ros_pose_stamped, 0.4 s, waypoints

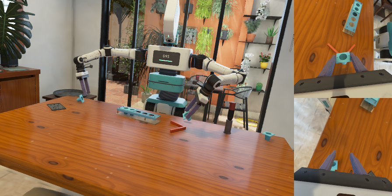R 308 -564 93, -4 30 -95, 98 22 3, 58. L 423 252 120, -14 -49 -86, -90 -30 32, 60. Base. Camera 1725 430 500, -92 -32 -23, -35 93 10
right_pose: {position: {x: 0.3076, y: -0.5644, z: 0.0926}, orientation: {x: -0.616, y: -0.773, z: -0.107, w: 0.108}}
right_gripper: {position: 0.0579}
left_pose: {position: {x: 0.4232, y: 0.2519, z: 0.1196}, orientation: {x: 0.801, y: -0.538, z: 0.079, w: 0.250}}
left_gripper: {position: 0.0600}
base: {forward: 0.0000, left: 0.0000, turn_left: 0.000}

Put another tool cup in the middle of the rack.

right_pose: {position: {x: 0.2938, y: -0.6691, z: 0.0893}, orientation: {x: -0.581, y: -0.807, z: -0.065, w: 0.089}}
left_pose: {position: {x: 0.4020, y: 0.1067, z: 0.1294}, orientation: {x: 0.707, y: -0.598, z: 0.182, w: 0.330}}
left_gripper: {position: 0.0556}
